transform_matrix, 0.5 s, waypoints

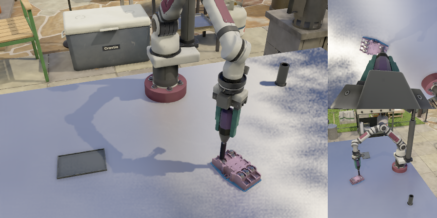R 454 47 151, -1 1 -100, -81 -59 0, 34. Camera 1089 -298 744, -78 21 -59, 27 96 -1
matrix: 0.591 -0.807 -0.007 0.454 -0.807 -0.591 0.006 0.047 -0.009 0.002 -1.000 0.151; gripper: 0.034

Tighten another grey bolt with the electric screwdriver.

matrix: 0.590 -0.807 -0.006 0.454 -0.807 -0.590 0.008 0.047 -0.010 0.000 -1.000 0.146; gripper: 0.024
